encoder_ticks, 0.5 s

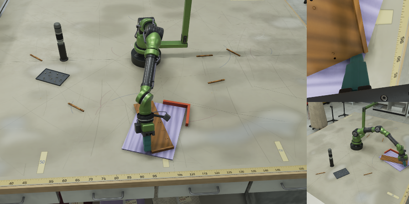R joints -5 62 -19 57 18 46 47, 662 -34 22, 42 4 -91, 89 17 42, 0. Camera 1506 -97 1079, -73 7 -68, 8 100 2
1995,2757,1837,2698,2252,2571,2585,0

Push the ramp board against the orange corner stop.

1992,2756,1858,2697,2265,2580,2575,0
